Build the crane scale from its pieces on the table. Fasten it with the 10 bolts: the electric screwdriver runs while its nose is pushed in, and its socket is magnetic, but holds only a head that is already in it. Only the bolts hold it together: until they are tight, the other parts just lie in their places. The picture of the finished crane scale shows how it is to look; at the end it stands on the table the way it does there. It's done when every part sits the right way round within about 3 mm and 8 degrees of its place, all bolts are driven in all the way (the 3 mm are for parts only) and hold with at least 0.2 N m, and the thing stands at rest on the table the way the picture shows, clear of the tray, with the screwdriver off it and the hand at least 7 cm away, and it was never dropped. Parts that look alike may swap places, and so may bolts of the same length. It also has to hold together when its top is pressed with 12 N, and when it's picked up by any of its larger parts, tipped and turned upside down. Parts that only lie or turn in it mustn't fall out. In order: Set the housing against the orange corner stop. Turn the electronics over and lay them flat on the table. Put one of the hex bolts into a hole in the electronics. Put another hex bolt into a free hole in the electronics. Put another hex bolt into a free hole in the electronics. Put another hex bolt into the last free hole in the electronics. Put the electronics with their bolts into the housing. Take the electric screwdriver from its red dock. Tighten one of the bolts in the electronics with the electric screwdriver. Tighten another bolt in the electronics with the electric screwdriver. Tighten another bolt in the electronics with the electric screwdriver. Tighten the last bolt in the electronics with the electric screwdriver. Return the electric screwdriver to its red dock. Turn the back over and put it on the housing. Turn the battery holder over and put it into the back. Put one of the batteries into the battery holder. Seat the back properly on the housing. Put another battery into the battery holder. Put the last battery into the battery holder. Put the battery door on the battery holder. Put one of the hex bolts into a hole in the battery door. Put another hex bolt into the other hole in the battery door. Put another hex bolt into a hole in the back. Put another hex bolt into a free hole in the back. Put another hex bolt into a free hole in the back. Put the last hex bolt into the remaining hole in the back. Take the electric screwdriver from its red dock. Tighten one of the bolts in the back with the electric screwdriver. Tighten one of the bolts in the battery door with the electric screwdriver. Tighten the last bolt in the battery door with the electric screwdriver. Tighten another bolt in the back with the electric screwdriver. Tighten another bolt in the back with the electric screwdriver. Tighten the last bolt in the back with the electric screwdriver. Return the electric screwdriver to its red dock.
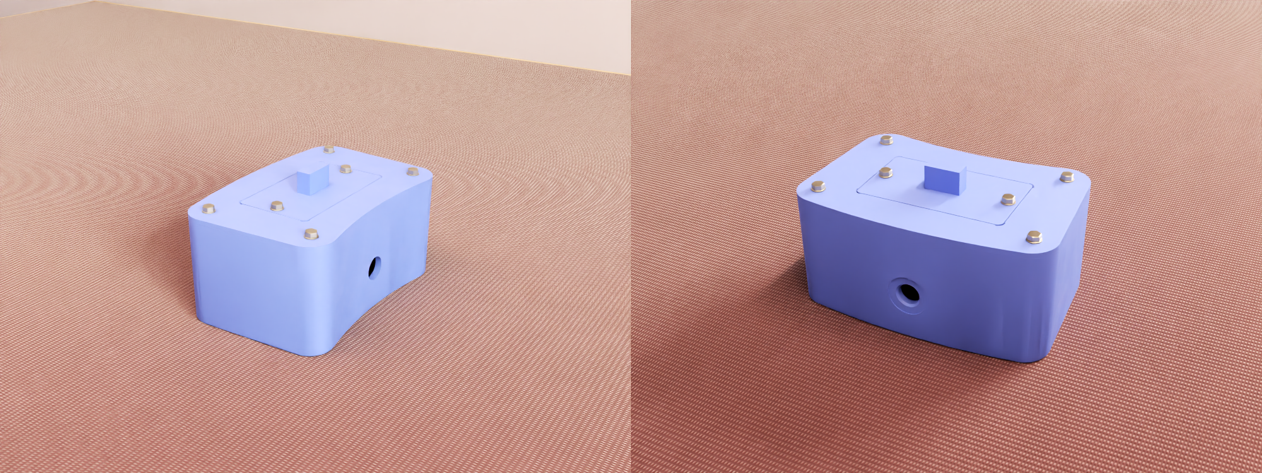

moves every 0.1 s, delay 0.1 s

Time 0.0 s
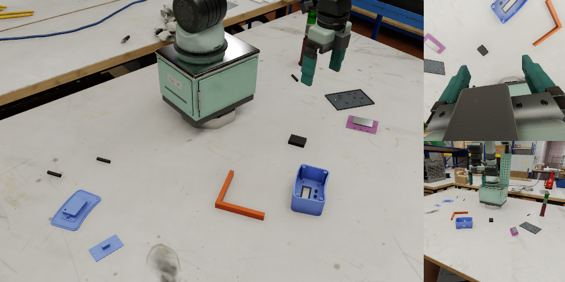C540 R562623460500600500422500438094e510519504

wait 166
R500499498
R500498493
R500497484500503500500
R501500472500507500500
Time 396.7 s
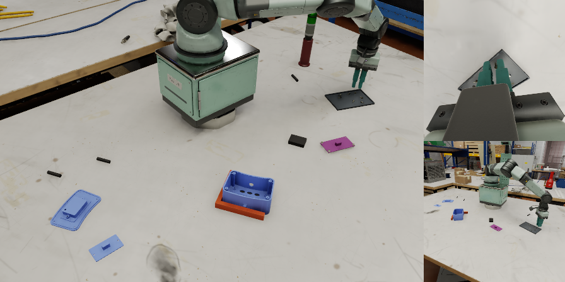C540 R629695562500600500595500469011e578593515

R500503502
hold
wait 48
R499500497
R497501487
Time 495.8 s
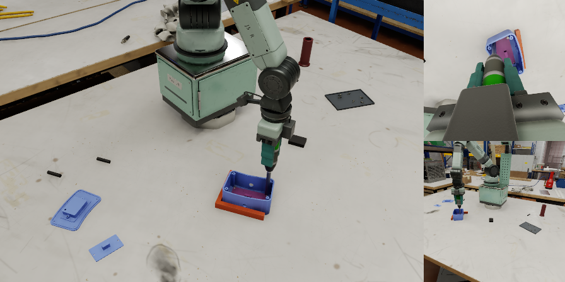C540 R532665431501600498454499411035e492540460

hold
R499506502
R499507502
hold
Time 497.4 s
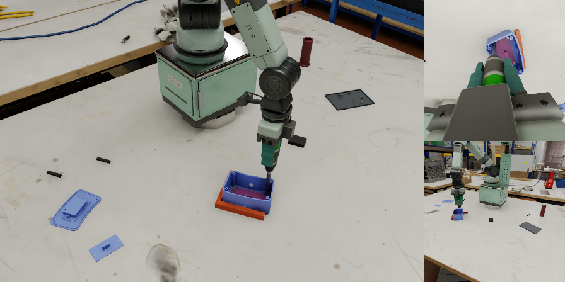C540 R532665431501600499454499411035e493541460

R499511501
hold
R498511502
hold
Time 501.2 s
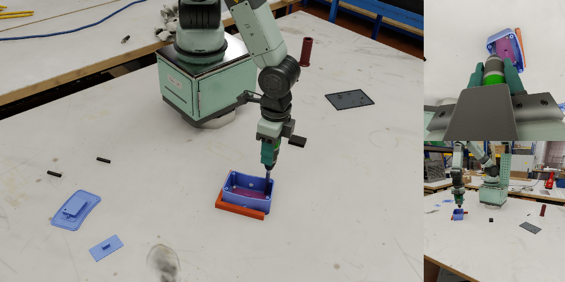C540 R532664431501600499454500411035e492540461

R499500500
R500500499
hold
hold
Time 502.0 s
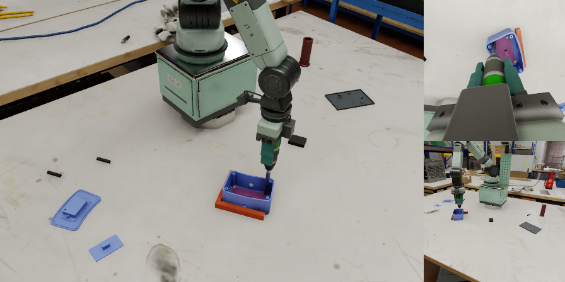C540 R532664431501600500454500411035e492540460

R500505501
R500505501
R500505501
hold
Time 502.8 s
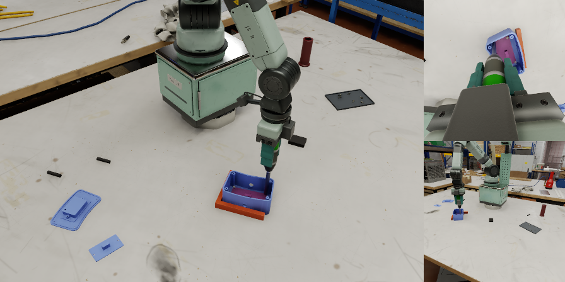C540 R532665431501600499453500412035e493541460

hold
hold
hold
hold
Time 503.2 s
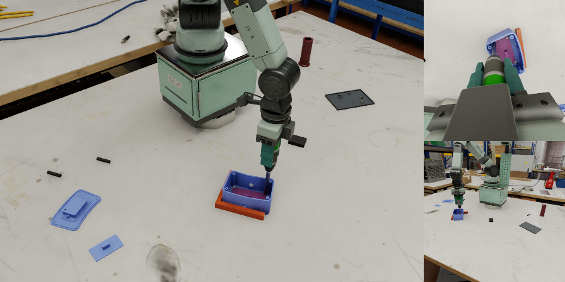C540 R532666431501600499453500411035e493541460

R499504501
R499505500
R500505500
hold
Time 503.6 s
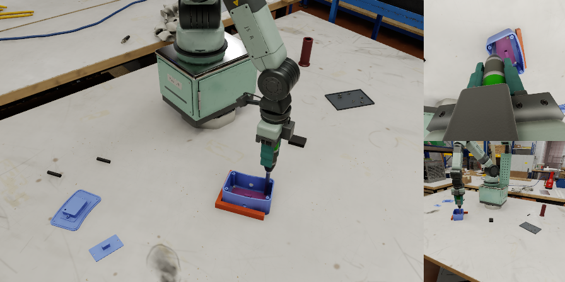C540 R532666431501600500454500411035e492541460

hold
R500506501
hold
hold
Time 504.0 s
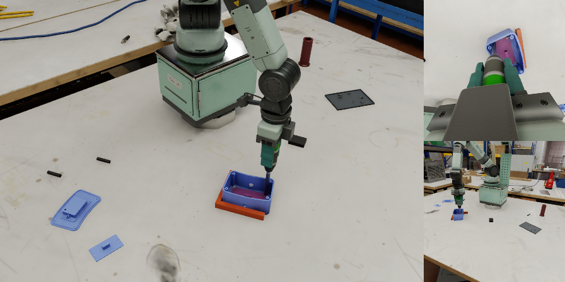C540 R532666431500600500453500411035e493541460

R500506500
hold
R500507501
hold
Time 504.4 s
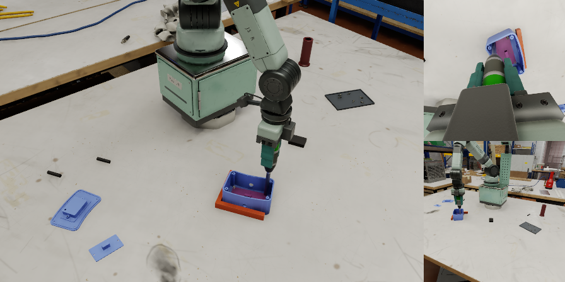C540 R532666431500600500453500412035e493541459

hold
hold
hold
R500507500
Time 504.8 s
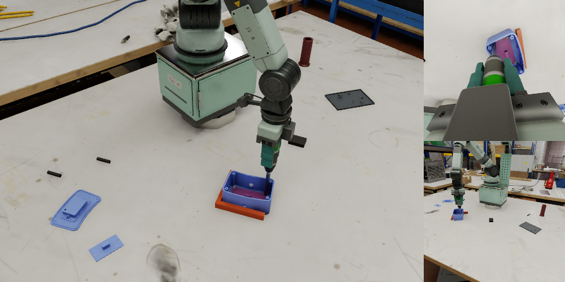C540 R532666431500600500453500411035e493541459

hold
R500508500
hold
R499508501
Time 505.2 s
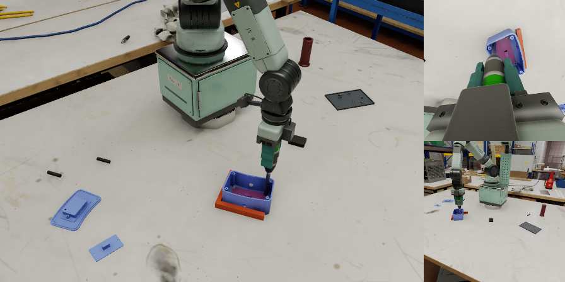C540 R532666431500600500453500411035e493542459

hold
R500508501
hold
hold
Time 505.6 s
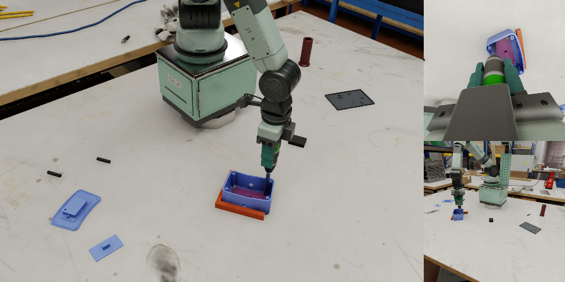C540 R532666431500600500454500411035e493542459

hold
hold
hold
hold
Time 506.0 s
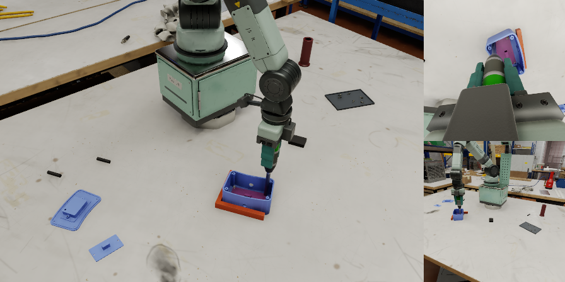C540 R532666431500600500454500411035e493542459

hold
hold
hold
hold
hold
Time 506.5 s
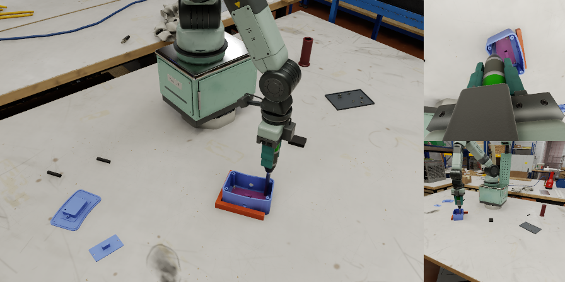C540 R532666431500600500453500411035e493542459

hold
hold
hold
hold
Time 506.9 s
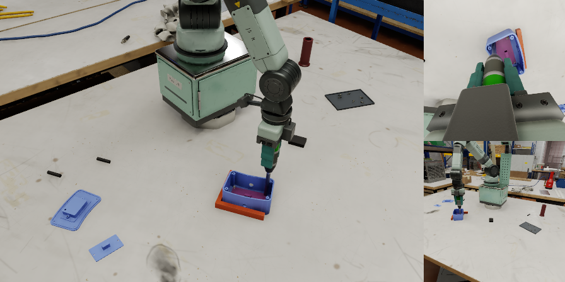C540 R532666431500600500453500411035e493542459

hold
hold
hold
hold
hold
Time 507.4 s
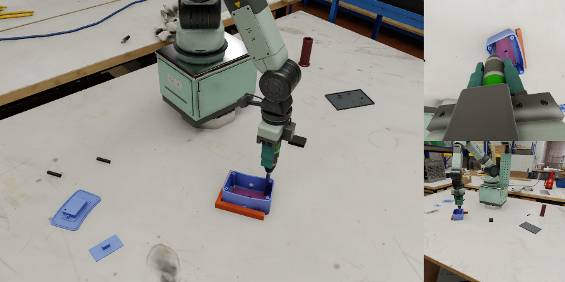C540 R532666431500600500453500411035e493542459

hold
hold
hold
hold
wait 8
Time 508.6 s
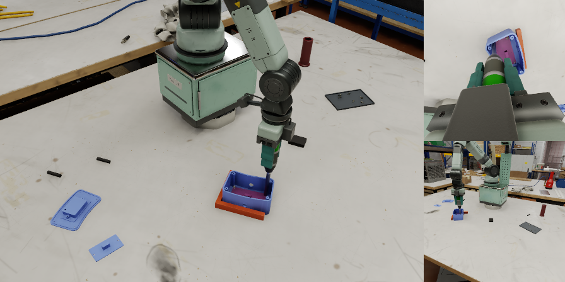C540 R532666431500600500453500411035e493541459

hold
hold
hold
hold
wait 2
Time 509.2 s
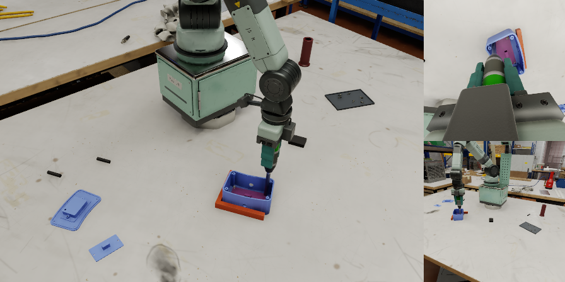C540 R532666431500600500453500411035e493541459

hold
hold
R499507500500500499500
R497506500501500498500
R491505498503500493500
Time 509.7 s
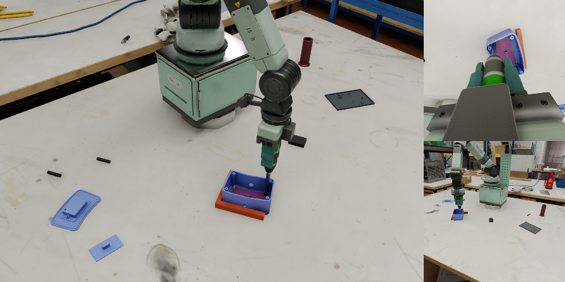C540 R532666431501600500453500411035e493542459

R483505496505500487500
R478506495506500483500e432522488
R477507494507500483500
R477508493508500483500
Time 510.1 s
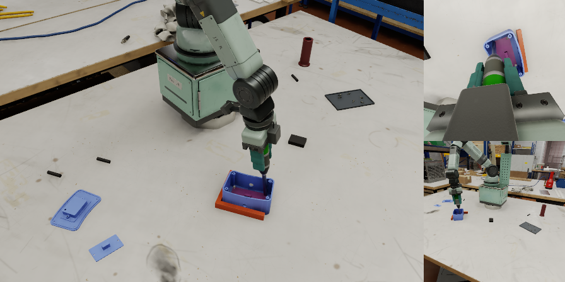C540 R526667429519598506455514412035e473546456

R479509492507500483500
R482507494506500486500
R487503495504500490500
R491498497502500495500
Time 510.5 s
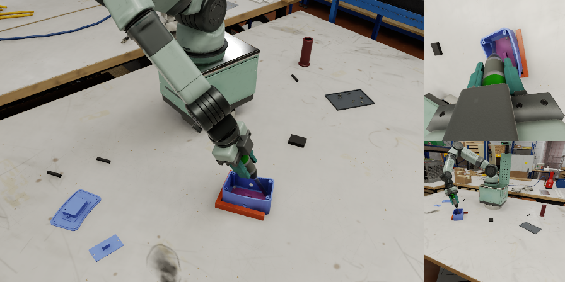C540 R517669426544588516462535415035e444563455

R493494497501500497500
R497490500499500501500
R501485503497500507500
R504483505495500512500
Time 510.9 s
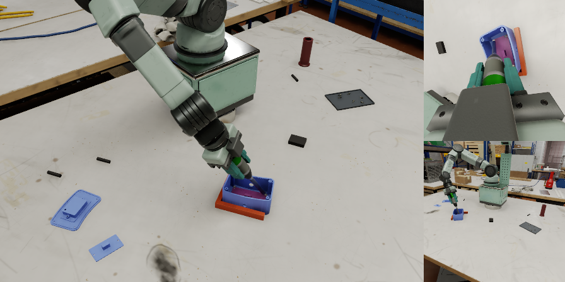C540 R515667425547586517463537415035e439565457

R503485505494500515500
R502488507495500516500
R501490508495500515500
R499493507495500515500
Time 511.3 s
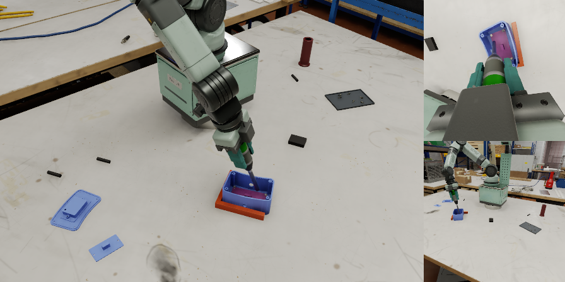C540 R516661427529595510457523413035e455548460

R499495506494500515500
R498499505494500514500
R497502505495500512500
R497504504497500508500
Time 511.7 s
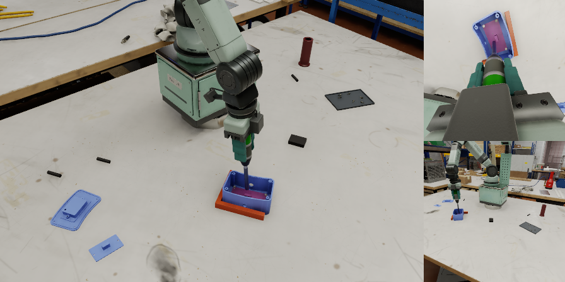C540 R515660430508600502454505412035e473538464

R498505503
R499504502
hold
hold
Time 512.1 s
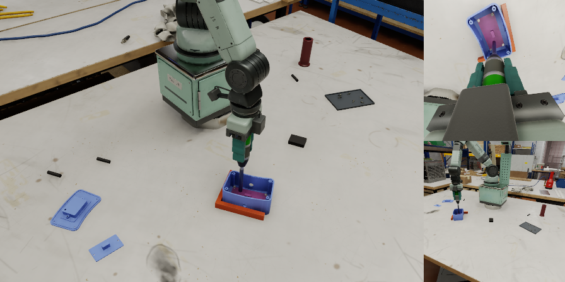C540 R514662432501600499453500412035e479537464

hold
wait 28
R499499502
R496500506
R494500510
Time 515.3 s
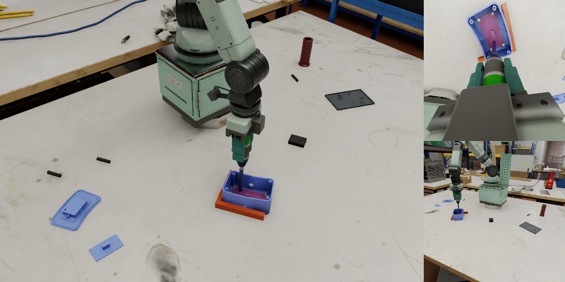C540 R514662432501600500453500411035e479537464

R493499512
R494499512
R495502509
R497503504
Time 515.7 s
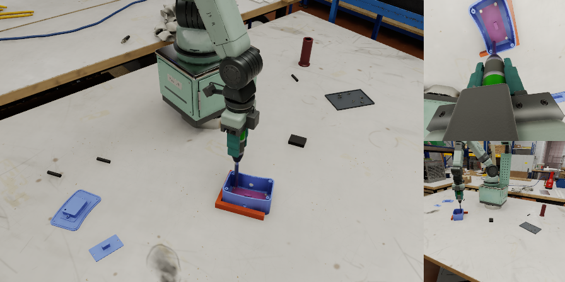C540 R511662437501600499453500412035e479535467

R499503502
R500503500
R500503500
R499502500
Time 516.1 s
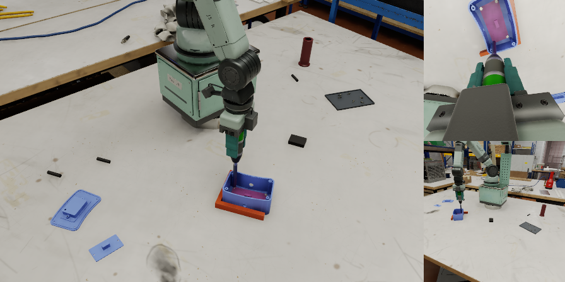C540 R511664438500600500453500411035e479535466

R499504500
R499504499
R500504499
hold
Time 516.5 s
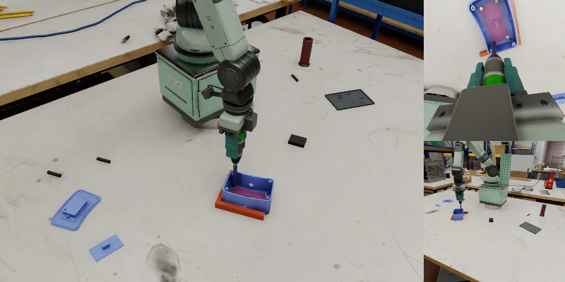C540 R511665437501600500454500411035e479536466

hold
R500503500
hold
R500503500
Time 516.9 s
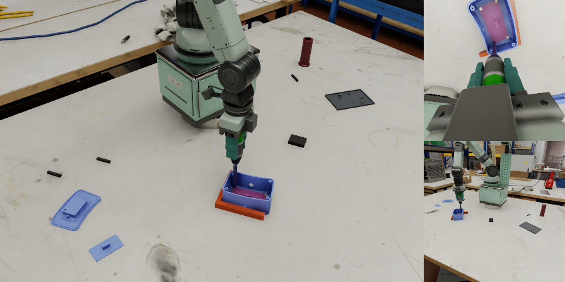C540 R511665437500600500453500412035e480536465

R500504500
R499504501
hold
hold
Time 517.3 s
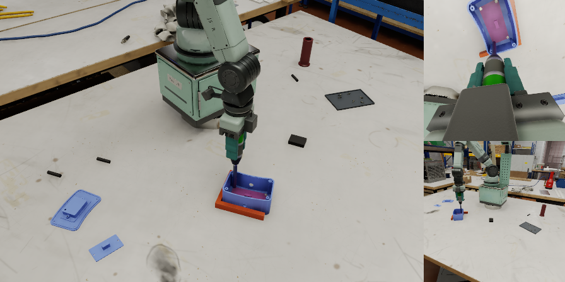C540 R511665438501600499453500412035e480536465

R500503500
hold
hold
hold
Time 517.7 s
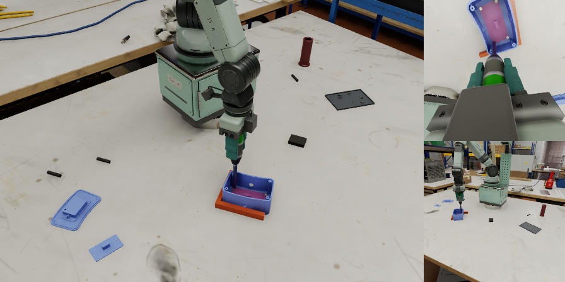C540 R511666438501600500453500412035e480536465

hold
hold
hold
R500504501
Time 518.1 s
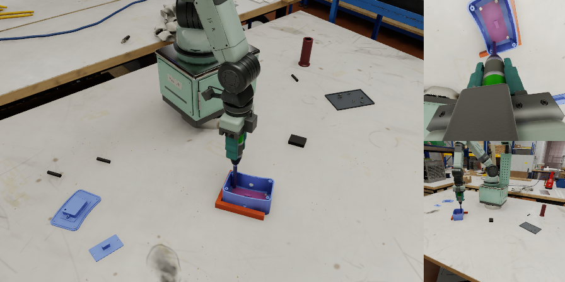C540 R511666438501600500453500412035e480536465

R500504500
hold
R500504500
R500504500
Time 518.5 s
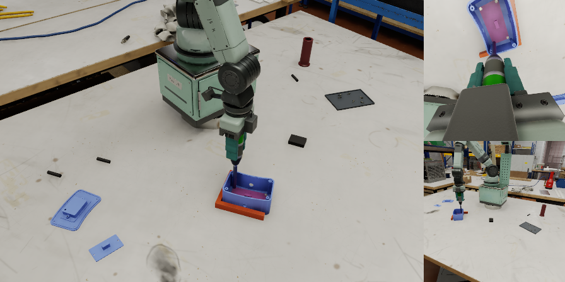C540 R511666437500600500453500412035e480536465

hold
R500504500
hold
hold
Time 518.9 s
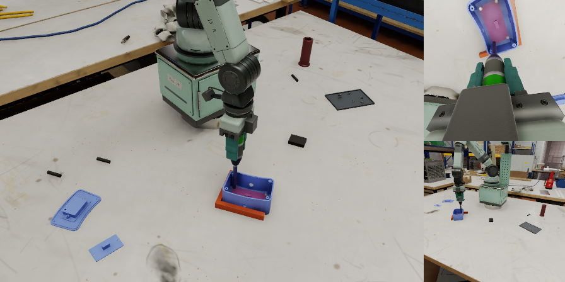C540 R511666437500600500453500412035e480537465

R499505500
hold
Re499504495
R500506501
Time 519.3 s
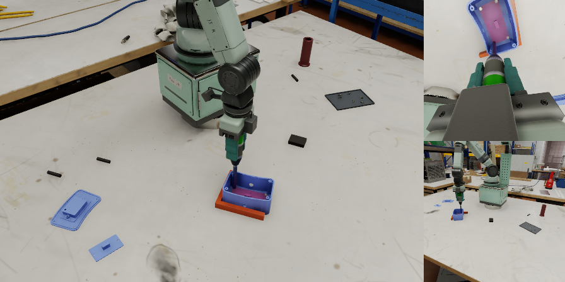C540 R511666437501600500453500411035e480537465

hold
hold
R499506500
hold
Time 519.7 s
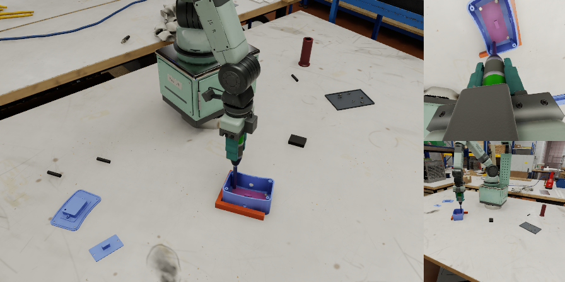C540 R511666438500600499453500412035e480537464

R499507500
hold
hold
hold
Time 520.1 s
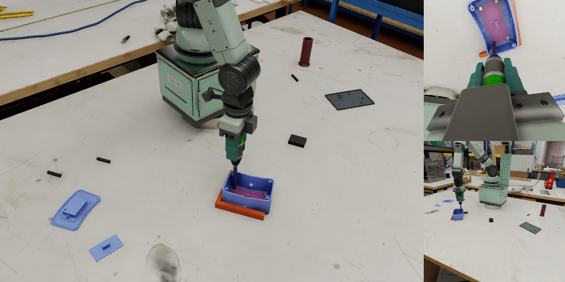C540 R511666437501600500454500411035e479537464

hold
hold
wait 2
R500508500
hold
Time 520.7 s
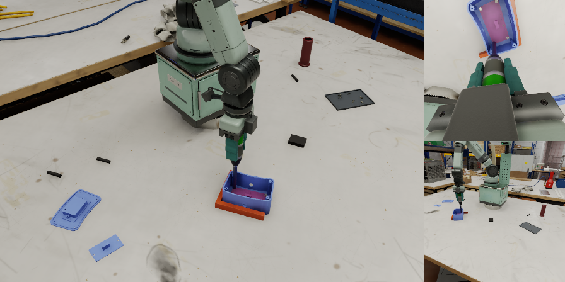C540 R511666437501600500453500411035e479537464

hold
hold
hold
hold
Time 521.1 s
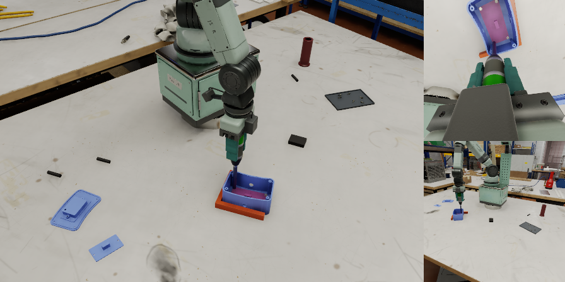C540 R511666437500600500453500412035e480537464

hold
hold
hold
hold
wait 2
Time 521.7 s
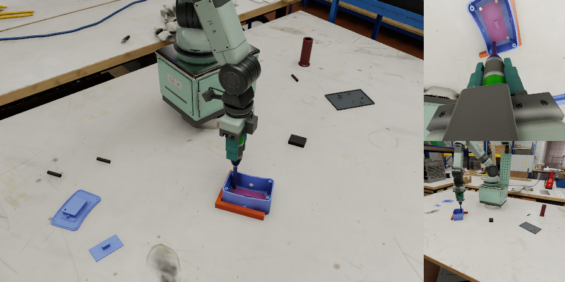C540 R511666437500600500453500412035e480537464

hold
hold
hold
hold
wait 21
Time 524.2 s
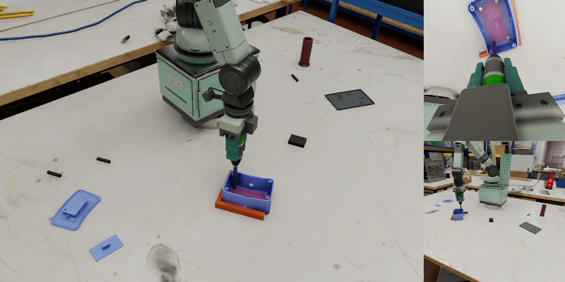C540 R511666437500600500453500412035e480537464

R500507500500500501500
R502505499501500502500
R508505497503500507500
R515505493506500513500
R519506491508500517500
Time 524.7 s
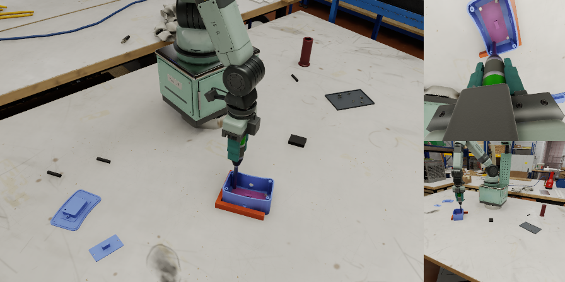C540 R512666437495600502453500411035e482538463

R520507491508500517500
R519508493507500517500
R519508494507500517500
R516506494507500514500
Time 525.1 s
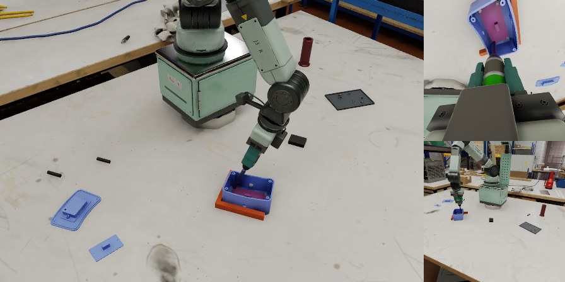C540 R521668433469594514454498411035e498548454

R511503495505500510500
R507499497503500505500
R506495498
R500491499499500497500
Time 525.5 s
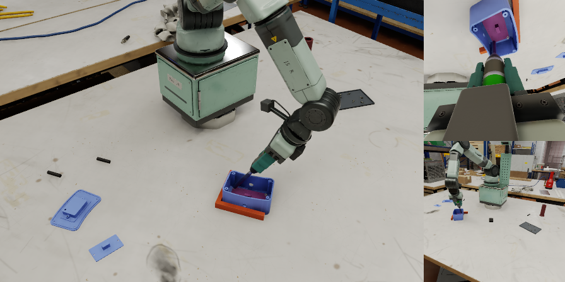C540 R526669431454587521454497411035e508557450

R493490500496500491500
R487489500494500488500
R484490499494500486500
R483491497494500486500e464478513
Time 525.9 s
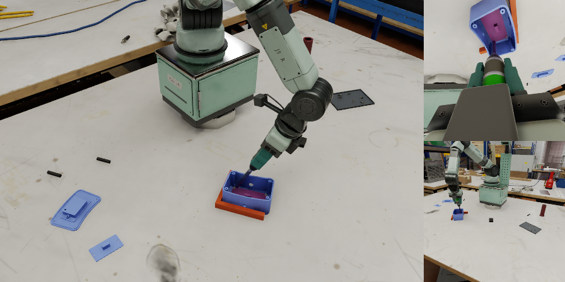C540 R524665431463592516454498411035e502550453

R483493496494500486500
R483494495494501486500
R482494495494500486500
R485495497495500488500
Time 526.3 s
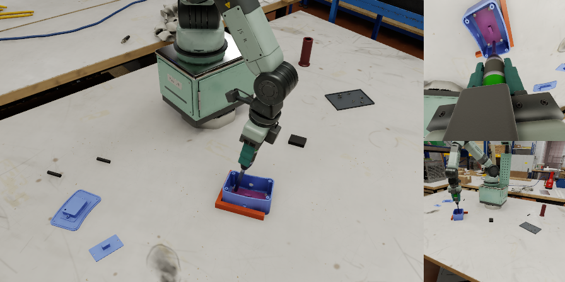C540 R516662429484598507453499411035e487542459

R488497498495500490500
R492500497497500493500
R495500496499500496500
R498500497
